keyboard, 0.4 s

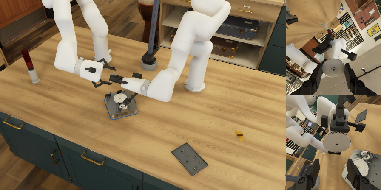R -164 782 996, 96 24 -13, -27 71 -65, 65. L -126 758 943, -91 0 42, -34 -62 -71, 54. Camera 1739, 0 68 74, 100 0 0

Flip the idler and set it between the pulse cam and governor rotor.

R> a12 r19 s24 k14 e13 l8 L> x15
